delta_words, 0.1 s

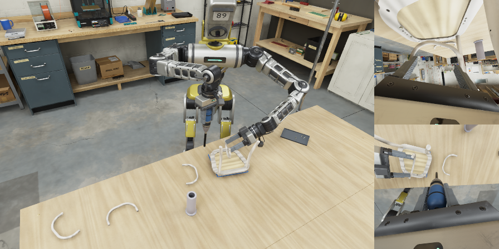R 96 609 851, -1 100 0, -78 -1 -62, 35. L 220 791 887, -84 51 -16, -1 -32 -95, 92. Base. Camera 907, 1 60 80, 100 -2 0

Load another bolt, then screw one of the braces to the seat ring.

R up 1 close 10 L left 18 up 3 near 7 tipaway 11 ccw 9 tipleft 6 open 7 B500500500
